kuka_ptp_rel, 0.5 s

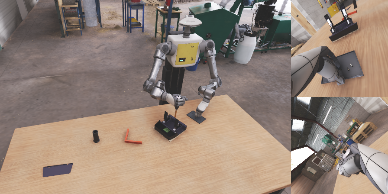R joints 28 30 12 98 85 -54 49, 736 -280 1113, 17 99 1, 98 -17 3, 0, tips 22 61 116, 21 38 76, 6 37 76, -9 33 70. L joints 28 14 -45 101 30 -69 10, 568 -42 768, -7 -6 -100, -65 76 -1, 5, tips 17 -36 122, 18 -66 123, 7 -47 80, -11 -43 71. Torso joints 733. Base. Camera 1684 -879 1892, -78 24 -58, 27 96 4

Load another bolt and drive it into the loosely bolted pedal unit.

R: SET_index({index_x -0.9, index_y 0.0, index_z -0.1})
R: SET_middle({middle_x -1.5, middle_y 0.0, middle_z 0.9})
R: SET_ring({ring_x -0.7, ring_y 0.0, ring_z 0.9})
L: PTP_REL {A1 0.06, A2 -0.04, A3 0.01, A4 -0.21, A5 0.04, A6 0.11, A7 -0.07}
L: GRIP(0.0)
L: SET_thumb({thumb_x 1.0, thumb_y -6.0, thumb_z -2.0})
L: SET_index({index_x 1.1, index_y 5.4, index_z -2.0})
L: SET_middle({middle_x 0.0, middle_y 0.0, middle_z -3.1})
L: SET_ring({ring_x 0.0, ring_y 0.0, ring_z -3.1})
